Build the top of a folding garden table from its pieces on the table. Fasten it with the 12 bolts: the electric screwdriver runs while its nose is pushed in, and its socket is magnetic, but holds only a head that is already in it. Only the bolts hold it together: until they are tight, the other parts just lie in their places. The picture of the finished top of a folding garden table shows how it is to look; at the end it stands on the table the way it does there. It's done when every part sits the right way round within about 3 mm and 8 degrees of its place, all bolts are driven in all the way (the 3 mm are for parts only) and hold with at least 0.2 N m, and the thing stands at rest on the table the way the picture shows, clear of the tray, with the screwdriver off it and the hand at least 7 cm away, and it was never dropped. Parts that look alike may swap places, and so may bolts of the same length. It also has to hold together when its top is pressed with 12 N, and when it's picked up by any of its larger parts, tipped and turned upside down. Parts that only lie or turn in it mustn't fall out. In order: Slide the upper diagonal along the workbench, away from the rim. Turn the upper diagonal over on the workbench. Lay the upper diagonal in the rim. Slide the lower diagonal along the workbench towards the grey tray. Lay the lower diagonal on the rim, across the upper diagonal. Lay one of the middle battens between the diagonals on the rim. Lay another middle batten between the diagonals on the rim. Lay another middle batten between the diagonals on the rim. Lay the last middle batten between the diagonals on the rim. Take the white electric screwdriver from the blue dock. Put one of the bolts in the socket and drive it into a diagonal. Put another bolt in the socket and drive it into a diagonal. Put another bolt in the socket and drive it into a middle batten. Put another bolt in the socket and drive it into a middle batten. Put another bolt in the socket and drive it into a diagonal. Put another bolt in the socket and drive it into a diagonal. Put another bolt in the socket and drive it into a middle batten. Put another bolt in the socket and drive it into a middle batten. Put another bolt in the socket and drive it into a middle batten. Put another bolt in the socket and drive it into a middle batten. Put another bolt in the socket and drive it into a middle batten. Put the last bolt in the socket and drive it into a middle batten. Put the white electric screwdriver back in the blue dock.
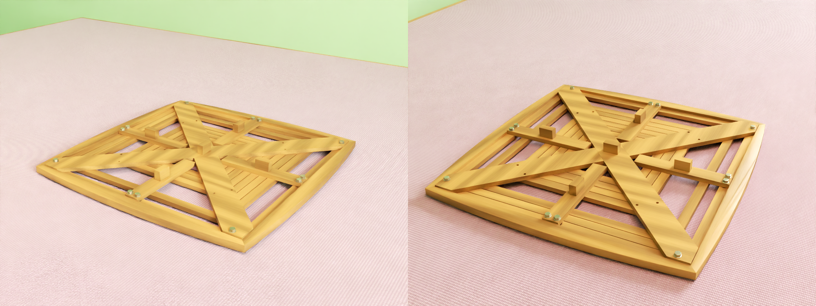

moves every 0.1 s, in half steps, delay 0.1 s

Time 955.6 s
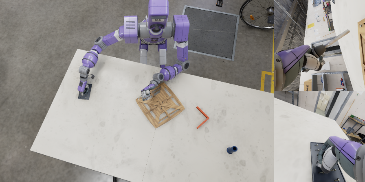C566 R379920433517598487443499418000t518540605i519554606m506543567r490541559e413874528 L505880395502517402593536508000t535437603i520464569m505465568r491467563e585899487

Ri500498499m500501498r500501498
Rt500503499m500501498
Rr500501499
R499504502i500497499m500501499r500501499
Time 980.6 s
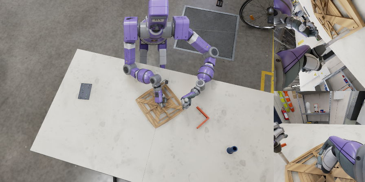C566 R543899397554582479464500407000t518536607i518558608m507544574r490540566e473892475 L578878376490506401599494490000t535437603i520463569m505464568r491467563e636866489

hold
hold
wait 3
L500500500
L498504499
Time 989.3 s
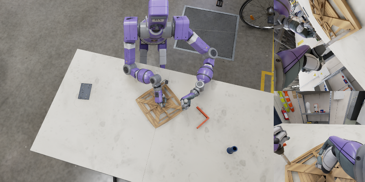C566 R543899397554582479464500407000t518536607i518558608m507544574r490540566e473892475 L577881376490507401599494490000t535437603i520463569m505464568r491467563e634868489

hold
hold
L500500500
hold
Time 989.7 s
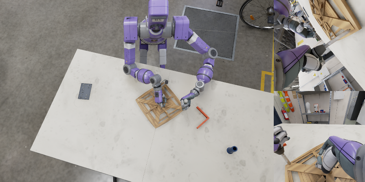C566 R543899397554582479464500407000t518536607i518558608m507544574r490540566e473892475 L578881376490507401599494490000t535437603i520463569m505464568r491467563e634868489

hold
hold
Lr500491490
hold
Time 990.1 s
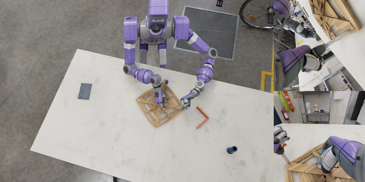C566 R543899397554582479464500407000t518536607i518558608m507544574r490540566e473892475 L578881376490507401599494490000t535437603i520463569m505464568r491467563e634868489

hold
Li501490488
hold
hold
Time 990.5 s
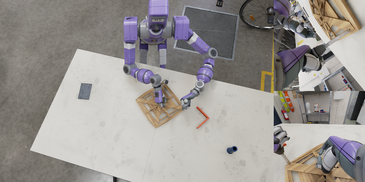C566 R543899397554582479464500407000t518536607i518558608m507544574r490540566e473892475 L577881376490507401599494490000t535437603i520463569m505464568r491467563e634868489

hold
hold
hold
hold
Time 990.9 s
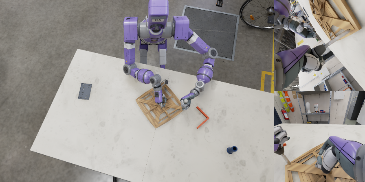C566 R543899397554582479464500407000t518536607i518558608m507544574r490540566e473892475 L578881376490507401599494490000t535437603i520463569m505464568r491467563e634868489

hold
hold
hold
Lr499492491
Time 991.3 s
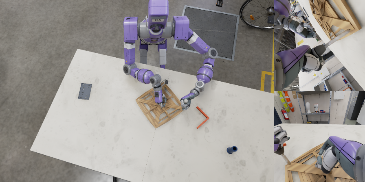C566 R543899397554582479464500407000t518536607i518558608m507544574r490540566e473892475 L578881376490507401599494490000t535437603i520463569m505464568r491467563e634868489

hold
hold
hold
hold
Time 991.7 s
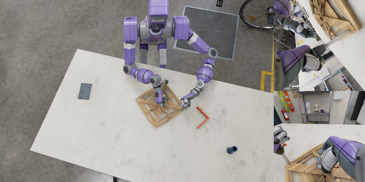C566 R543899397554582479464500407000t518536607i518558608m507544574r490540566e473892475 L578881376490507401599494490000t535437603i520463569m505464568r491468563e634868489

hold
hold
hold
hold
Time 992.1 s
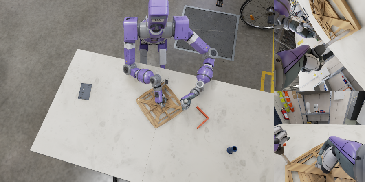C566 R543899397554582479464500407000t518536607i518558608m507544574r490540566e473892475 L578881376490507401599494490000t535437603i520463569m505464568r491468563e634868489

hold
hold
hold
hold
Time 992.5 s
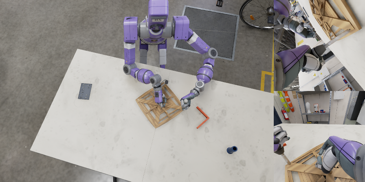C566 R543899397554582479464500407000t518536607i518558608m507544574r490540566e473892475 L577881376490507401599494490000t535437603i520463569m505464568r491468563e634868489

hold
hold
hold
hold
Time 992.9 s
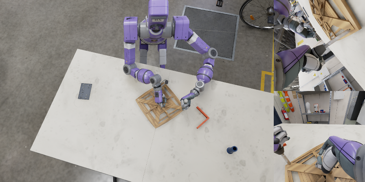C566 R543899397554582479464500407000t518536607i518558608m507544574r490540566e473892475 L578881376490507401599494490000t535437603i520463569m505464568r491468563e634868489

hold
hold
hold
hold
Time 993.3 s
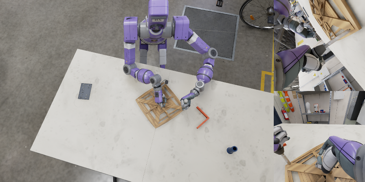C566 R543899397554582479464500407000t518536607i518558608m507544574r490540566e473892475 L578881376490507401599494490000t535437603i520463569m505464568r491468563e634868489

hold
hold
hold
Lr499491491
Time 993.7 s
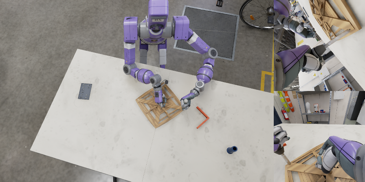C566 R543899397554582479464500407000t518536607i518558608m507544574r490540566e473892475 L577881376490507401599494490000t535437603i520463569m505464568r491468563e634868489

hold
hold
hold
hold
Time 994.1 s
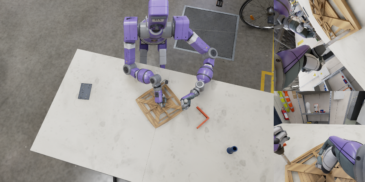C566 R543899397554582479464500407000t518536607i518558608m507544574r490540566e473892475 L578881376490507401599494490000t535437603i520463569m505464568r491467563e634868489

hold
hold
hold
hold
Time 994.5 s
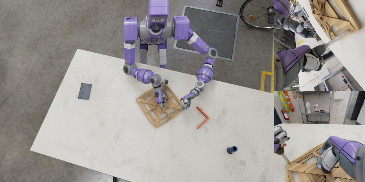C566 R543899397554582479464500407000t518536607i518558608m507544574r490540566e473892475 L577881376490507401599494490000t535437603i520463569m505464568r491467563e634868489

hold
hold
hold
Lm500492491
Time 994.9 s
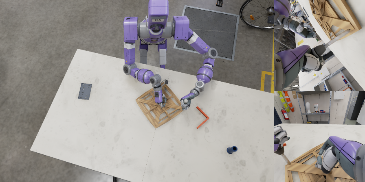C566 R543899397554582479464500407000t518536607i518558608m507544574r490540566e473892475 L577881376490507401599494490000t535437603i520463569m505464568r491467563e634868489

hold
hold
hold
hold
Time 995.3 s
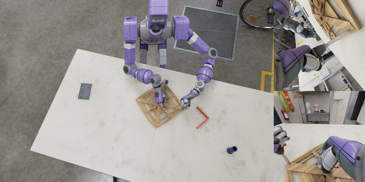C566 R543899397554582479464500407000t518536607i518558608m507544574r490540566e473892475 L578881376490507401599494490000t535437603i520463569m505465568r491467563e634868489

hold
Li502491487
hold
Lm500491492
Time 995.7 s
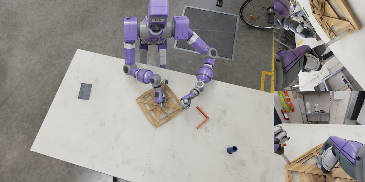C566 R543899397554582479464500407000t518536607i518558608m507544574r490540566e473892475 L577881376490507401599494490000t535437603i520464569m505465568r491468563e634868489

hold
hold
hold
L500504500
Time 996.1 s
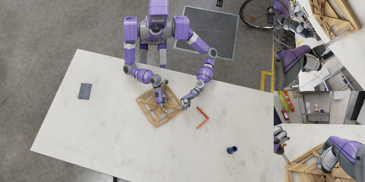C566 R543899397554582479464500407000t518536607i518558608m507544574r490540566e473892475 L577881376490507401599494490000t536437603i520464569m505465568r491467563e634868489

L500506500i501490488
L500508500
L498508499
hold
